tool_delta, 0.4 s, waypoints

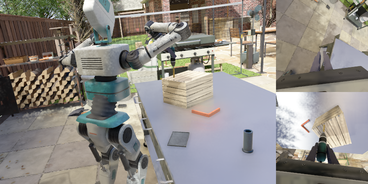R 223 253 1603, 57 82 0, 0 0 100, 34. L -322 313 2045, 18 87 46, 74 -43 52, 12. Base. Camera 1380, -3 29 96, 99 11 0

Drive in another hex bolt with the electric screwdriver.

R508498504500498500466 L500500500 B500500500
